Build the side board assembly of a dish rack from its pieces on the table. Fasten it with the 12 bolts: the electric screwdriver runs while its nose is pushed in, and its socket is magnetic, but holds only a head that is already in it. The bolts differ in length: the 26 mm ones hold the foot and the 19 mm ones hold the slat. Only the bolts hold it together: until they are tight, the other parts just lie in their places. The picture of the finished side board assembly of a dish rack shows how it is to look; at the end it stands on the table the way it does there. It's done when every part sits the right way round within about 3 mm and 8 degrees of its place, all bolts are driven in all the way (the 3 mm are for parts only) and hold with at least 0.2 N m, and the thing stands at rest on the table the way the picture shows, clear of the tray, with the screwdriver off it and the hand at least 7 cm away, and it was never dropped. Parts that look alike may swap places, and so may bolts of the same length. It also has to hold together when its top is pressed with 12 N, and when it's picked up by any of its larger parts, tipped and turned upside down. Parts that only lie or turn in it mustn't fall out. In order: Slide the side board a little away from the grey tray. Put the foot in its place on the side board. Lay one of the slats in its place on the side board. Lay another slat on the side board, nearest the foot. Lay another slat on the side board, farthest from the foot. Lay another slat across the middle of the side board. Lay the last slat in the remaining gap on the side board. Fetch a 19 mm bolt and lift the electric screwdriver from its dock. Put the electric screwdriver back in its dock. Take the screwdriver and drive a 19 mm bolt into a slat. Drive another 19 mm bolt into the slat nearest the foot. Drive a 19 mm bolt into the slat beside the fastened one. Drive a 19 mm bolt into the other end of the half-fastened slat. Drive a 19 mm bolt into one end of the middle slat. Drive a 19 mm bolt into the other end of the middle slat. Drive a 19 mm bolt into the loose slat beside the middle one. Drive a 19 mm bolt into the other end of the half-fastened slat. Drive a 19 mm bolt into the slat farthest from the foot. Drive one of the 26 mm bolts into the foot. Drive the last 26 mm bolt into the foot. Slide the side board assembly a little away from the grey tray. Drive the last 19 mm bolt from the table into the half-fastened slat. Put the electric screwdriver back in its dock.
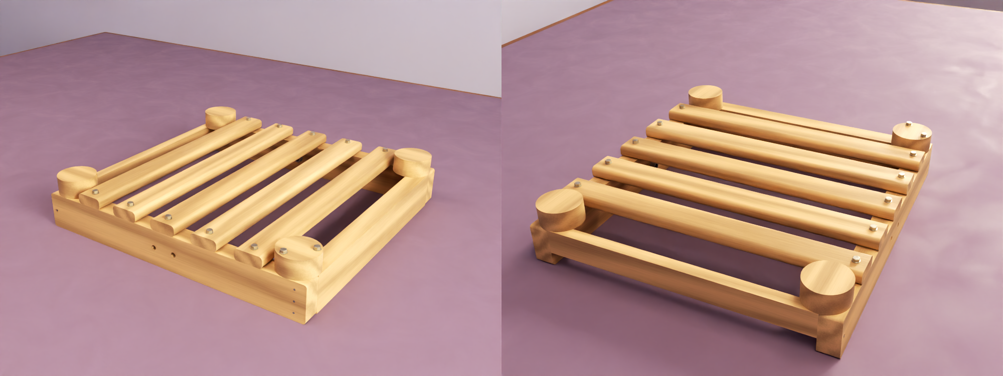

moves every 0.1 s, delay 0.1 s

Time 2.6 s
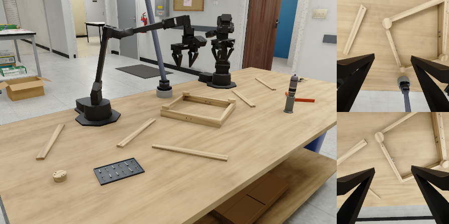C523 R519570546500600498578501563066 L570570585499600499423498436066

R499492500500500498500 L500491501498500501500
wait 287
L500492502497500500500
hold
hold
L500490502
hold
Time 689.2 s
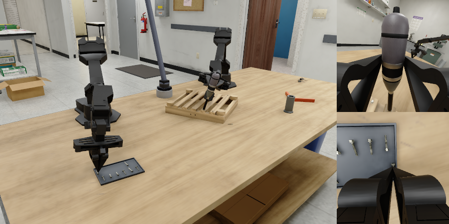C523 R441630428487599495414486451000 L551588533474496404407474526035

hold
hold
R501489496
R501488495
R501487495
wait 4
L500470500
hold
hold
R501486494496500499500
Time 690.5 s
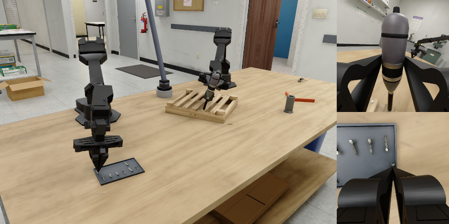C523 R441630428487599495414486451000 L550588533474496404407474526035

R501476494495500499500
R501465493494500498514
R501456494494498498506
R501451493494495498507
R502457494494489498500
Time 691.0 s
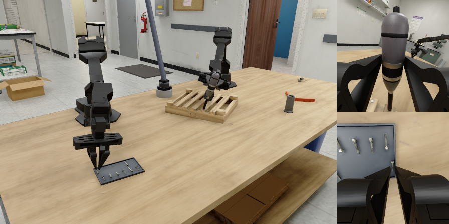C523 R440626429487599494415486450003 L550588533474496404407474526035

R502470495495485499508
R502489497497485499500
R501506499499489500500
R501512500499493500500
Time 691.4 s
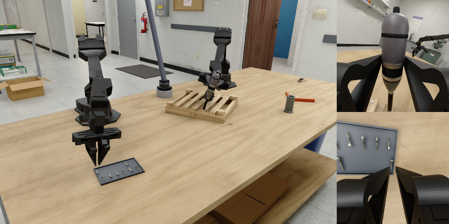C523 R441624428488599492423485438011 L550588533474496404407474526035

R501512500
R500509500
hold
hold
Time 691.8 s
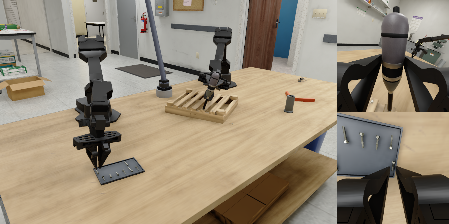C523 R441627429488599492425485436011 L550588533474496404407474526035

hold
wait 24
R500499499
R500502499500499500500
R500505499
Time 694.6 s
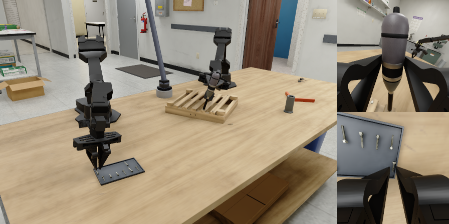C523 R441628429488599492425485436011 L550588533474496404407474527035

R499505499500499501500
R499504498 L500471500
R499503498500499501500
R500502498
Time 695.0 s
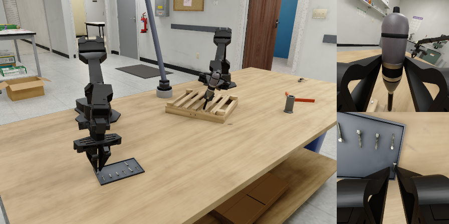C523 R440630429487599493425485435011 L550588533474496404407474527035

R500501498
R500501498500500500489
hold
hold
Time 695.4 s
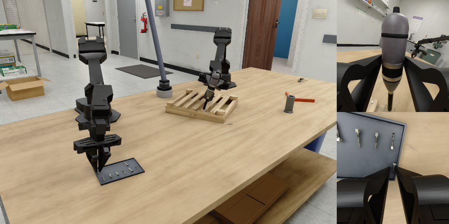C523 R440630429486599493426485435005 L550588533474496404407474527035

hold
hold
hold
hold
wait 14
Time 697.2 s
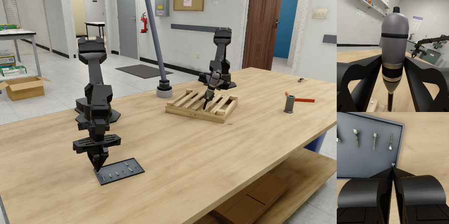C523 R440630428487599492426485435000 L550588533474496404407474527035

hold
R502502500500499500514
R502500499500499500511
R501497498499499500500
R499487496497500500500
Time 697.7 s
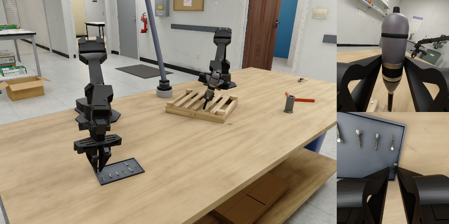C523 R441630429487599493426485435014 L550588533474496404407474527035

R500475494495500499500
R501469493494500499500
R501466493
R501466493
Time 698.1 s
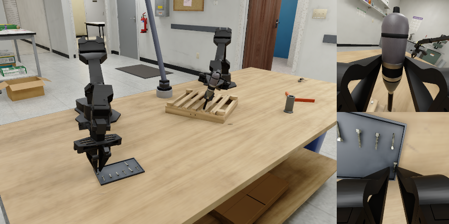C523 R440629429486599493426485435011 L550588533474496404407474527035

hold
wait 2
R502476492
hold
hold
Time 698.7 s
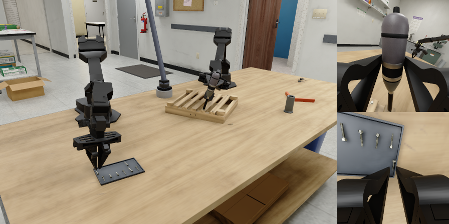C523 R440627429486599492426485435011 L550588533474496404407474527035

hold
hold
hold
hold
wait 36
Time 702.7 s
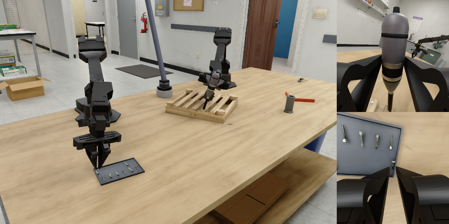C523 R440627428487599492426484435011 L550588533474495404407474527035

hold
hold
hold
hold
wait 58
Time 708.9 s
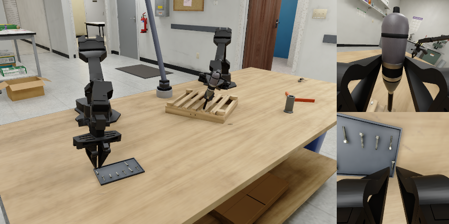C523 R440626428487599491426484435011 L550588533474495404407474527035

hold
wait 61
R502479495496498499500
R503475495496496499500
R506471495497489499500
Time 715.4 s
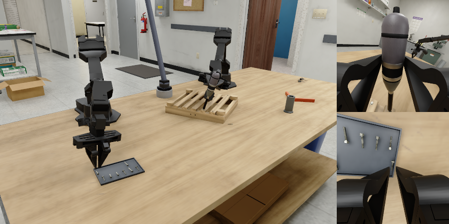C523 R440626428486599492427484434011 L550588533474495404407474527035

R509468495498481499500
R513470495500472499500
R516475496502466499500
R518480497503462499500
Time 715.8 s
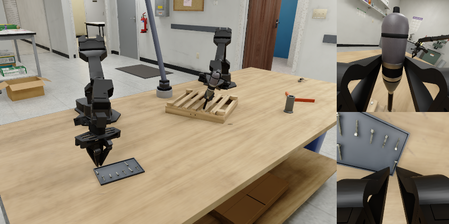C523 R442624429488599493447488416011 L550588533474495404407474527035

R519484498504461499500
R519486499504460499500
R520487499504460499500
R520488499503460498500
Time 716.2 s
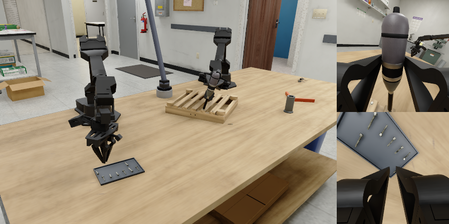C523 R447621429491599494488493401011 L550588533474495404407474527035

R520488499503459498500
R520489499503459498500
R520491499502459498500
R520492500502459497500
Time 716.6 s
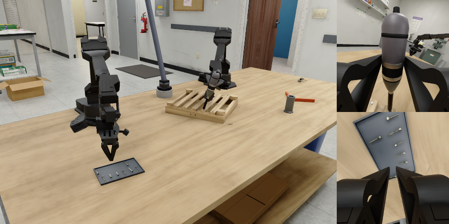C523 R453620429494600496534498406011 L550588533474495404407474527035

R520492500502459497500
R520492500502459496500
R520492499501459496500
R520492499501459496500
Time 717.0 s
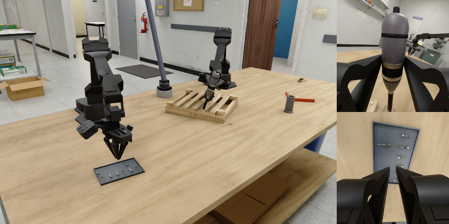C523 R458619430498600498572500431011 L550588533474495404407474527035

R519493499500459496500
R519495500500459496500
R519497499499460495500
R520498499499460495500
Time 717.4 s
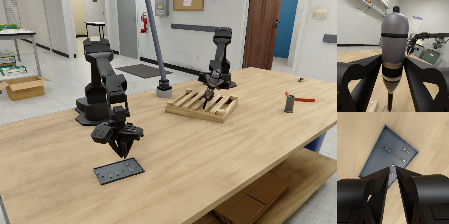C523 R463620430502600499596498471011 L550588533474495404407474527035

R520498499499460495500
R520498500499460494500
R520498501499460494500
R519499500498462494500
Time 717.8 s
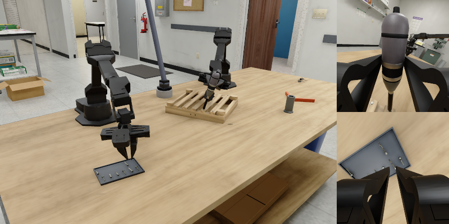C523 R469621431507600502599493515011 L550588533474495404407474527035

R518501500497466495500
R514505499497474495500
R511510499498483496500
R507511498
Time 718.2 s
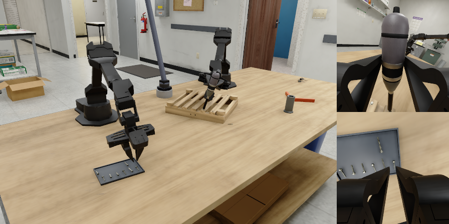C523 R473624432510599504588489546011 L550588533474495404407474527035

R504510499499496499500
hold
R502502500
hold
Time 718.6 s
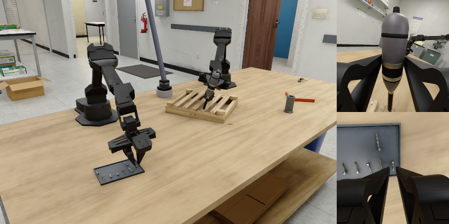C523 R473627431511599504587489549011 L550588533474495404407474527035

hold
hold
hold
hold
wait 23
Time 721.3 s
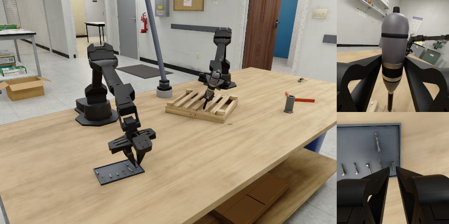C523 R473628432510599504587489549011 L550588533474495404407474527035

hold
hold
hold
hold
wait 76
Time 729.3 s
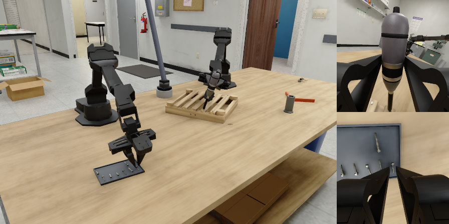C523 R473628432510599504587489549011 L550587533474495404407474527035

hold
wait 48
R502488498497500499503
R503474498495499499500
R503463500493498500493
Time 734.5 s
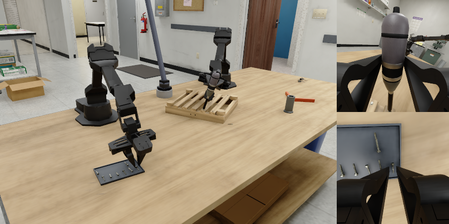C523 R473628432510599504587489549014 L550587533474495404407474527035

R504458502491497502500
R504459504490497504489
R504469505491496505500
R504483505493497504500
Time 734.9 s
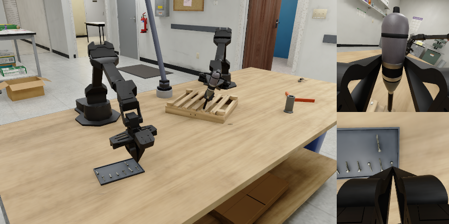C523 R474624433505600500586495551000 L550587533474495404407474527035

R503499504496498503500
R502507502497499502500
R501507501
R501505500
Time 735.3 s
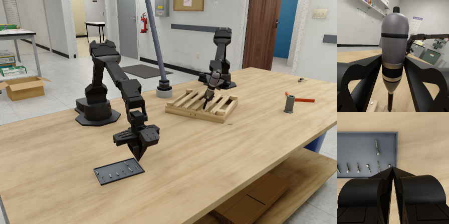C523 R474626435501600498584500554000 L550587533474495404407474527035

R501503500
hold
hold
hold
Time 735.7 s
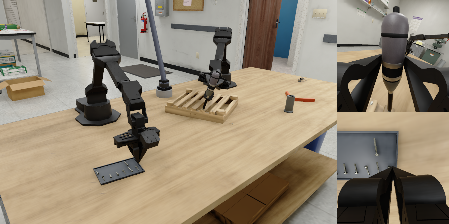C523 R474627435500600497584501554000 L550587533474495404407474527035

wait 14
R501499498
R501501497
R501502497499500500500
R501502497
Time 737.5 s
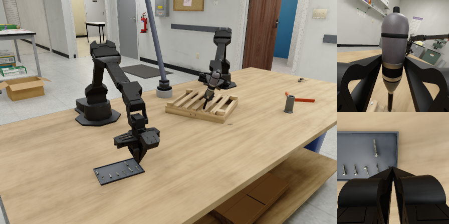C523 R474628435500600498584501554000 L550587533474495404407474527035

R501501496499500500500
R501501496
hold
hold
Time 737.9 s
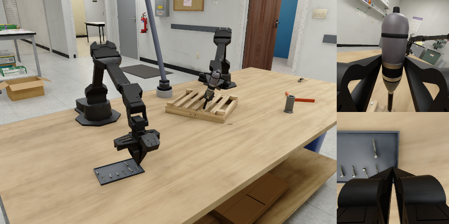C523 R474629435500600498584501554000 L550587533474495404407474527035

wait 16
R501494497498500499500
R501484497496500498500
R500478498495500497500
R499478501
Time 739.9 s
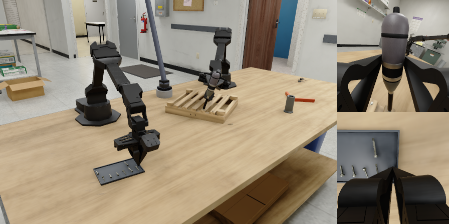C523 R474629435500600498584501554000 L550587533474495404407474527035

R497478503
R497478504
R497478504
R497479503496500496500
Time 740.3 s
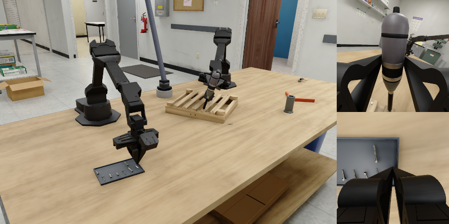C523 R473629438500600498584501554000 L550587533474495404407474527035

R496479504
R496480504
R496481505
R497481504
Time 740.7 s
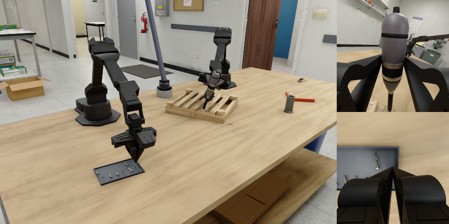C523 R471629440501600498584500554000 L550587533474495404407474527035

R497482503496500498500
R498482502
R499482500
hold
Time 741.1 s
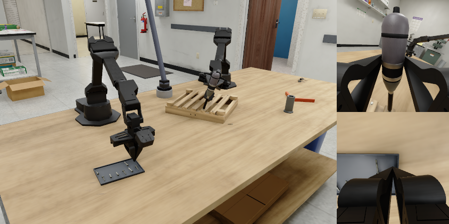C523 R470630443501600499584500554000 L550587533474495404407474527035

hold
hold
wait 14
R502480495495500497514
R502477494495500497507
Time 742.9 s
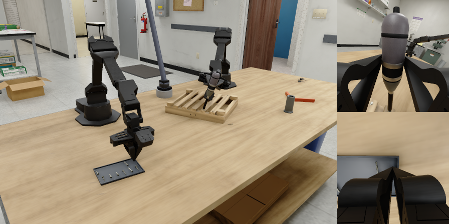C523 R469630443501600499584500554000 L550587533474495404407474527035

R502474494495500497510
R502471494
R502469494496500497508
R503469494
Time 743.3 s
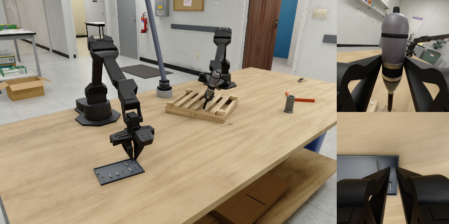C523 R469629443501600499584500554014 L550587533474495404407474527035

R503470493495500497500
R503472493
hold
hold
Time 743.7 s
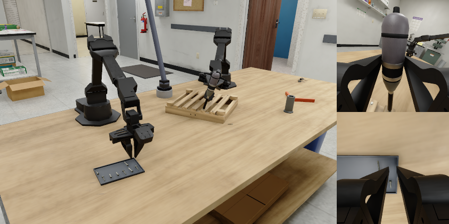C523 R469627443501600499584500554014 L550587533474495404407474527035

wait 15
R503477493
hold
hold
hold
hold
R503477493
hold
hold
hold
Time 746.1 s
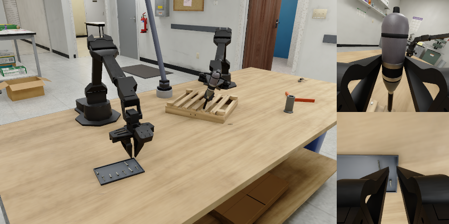C523 R469626443501600499584500554014 L550587533474495404407474527035

hold
hold
hold
hold
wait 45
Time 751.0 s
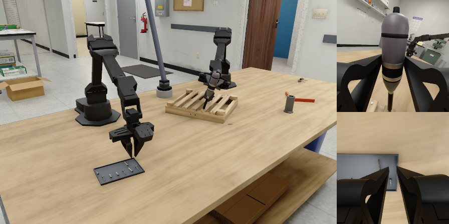C523 R469626443501600498584500554014 L550587533474495404407474527035

hold
hold
hold
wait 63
R503482495
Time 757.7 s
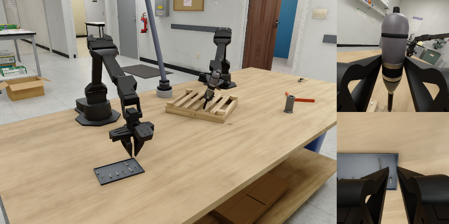C523 R469625443501600498584500554014 L550587533474495404407474527035

R504487492498500497500
R505491488500501497503
R508490480502502495500
R510491475504503494495
R510491473503503493500
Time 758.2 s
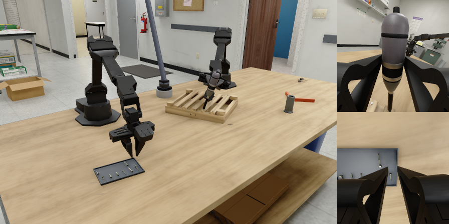C523 R471624439505600501585496553011 L550587533474495404407474527035

R510493475502502493500
R507499481501501494500
R505504488
R503506493
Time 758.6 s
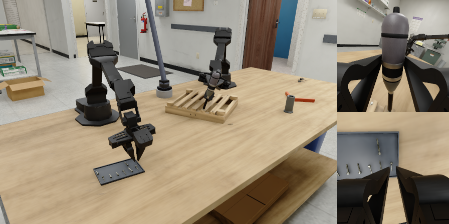C523 R473625433510599504585489551011 L550587533474495404407474527035

R502504494
hold
R501497495
R501496496499501499500
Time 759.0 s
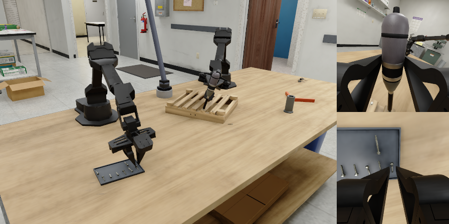C523 R473628433510599504585489551011 L550587533474495404407474527035

hold
R501495496
hold
hold
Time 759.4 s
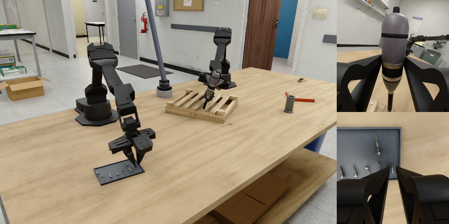C523 R473628433510599505586489551011 L550587533474495404407474527035

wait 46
R502496496498500499500
R502499496
R502501495
R502502496499499499500
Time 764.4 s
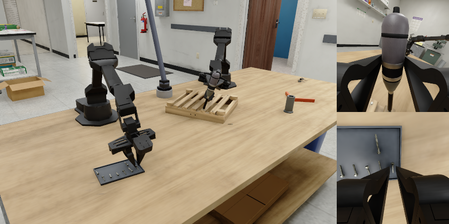C523 R473629432510599504586489551011 L550587533474495404407474527035

R502502496
R502501496
R502498495498500499489
hold
